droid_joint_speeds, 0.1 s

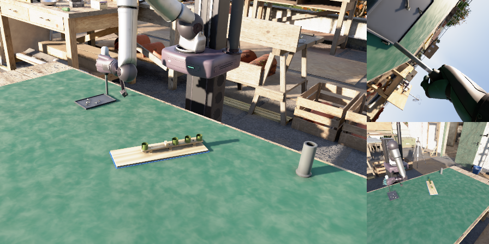R joints 19 56 15 116 93 -98 -101, 313 -250 139, -79 -62 -3, 62 -78 -7, 0, tips 35 64 102, 20 38 68, 6 36 68, -9 32 64, -22 30 61. Torso joints 655. Base. Camera 1290 919 604, -71 -54 -44, -62 78 5

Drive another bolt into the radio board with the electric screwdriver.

[0.00, 0.00, 0.00, 0.00, 0.00, 0.00, 0.00, 1.00, 0.000, 0.000, 0.000, 0.011, 0.000, 0.000, 0.000, 0.000, 0.000, 0.000, 0.000, 0.000, 0.000, 0.000, 0.000, 0.000, 0.000, 0.000, 0.00]
